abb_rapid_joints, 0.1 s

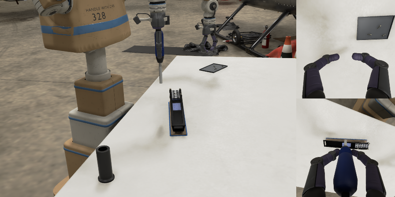R joints 121 9 -124 73 -72 36 32, 469 -184 265, 0 0 -100, -48 88 0, 26, tips 0 -22 146, 0 21 146. L joints 103 42 -119 81 -71 12 26, 441 387 131, 0 0 -100, 21 98 0, 29, tips 0 23 130, 0 -23 131. Torso joints 506. Base. Camera 1056 -1214 558, -50 79 -37, 86 51 -6
T_ROB_R: MoveAbsJ [121.4,8.6,-123.9,73.1,-71.6,36.3,32.5], vmax, fine, tool0;
T_ROB_R: g_MoveTo 26.0;
T_ROB_R: Set_thumb [0.0,-21.8,146.0];
T_ROB_R: Set_index [0.0,20.8,146.2];
T_ROB_L: MoveAbsJ [103.5,42.1,-119.2,80.8,-70.9,11.9,26.1], vmax, fine, tool0;
T_ROB_L: g_MoveTo 29.3;
T_ROB_L: Set_thumb [0.0,23.3,130.0];
T_ROB_L: Set_index [0.0,-22.6,130.7];
Set_torso [505.9];
Set_base [0.0,0.0,0.0];

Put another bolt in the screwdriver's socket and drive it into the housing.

T_ROB_R: MoveAbsJ [121.4,8.7,-123.9,73.1,-71.6,36.4,32.3], vmax, fine, tool0;
T_ROB_R: g_MoveTo 11.0;
T_ROB_R: Set_thumb [0.0,-6.4,140.0];
T_ROB_R: Set_index [0.0,-3.7,136.1];
T_ROB_L: MoveAbsJ [103.5,41.9,-119.2,80.8,-71.0,11.9,26.2], vmax, fine, tool0;
T_ROB_L: g_MoveTo 29.0;
T_ROB_L: Set_thumb [0.0,23.5,130.2];
T_ROB_L: Set_index [0.0,-22.5,130.5];
Set_base [-11.0,47.5,-0.2];
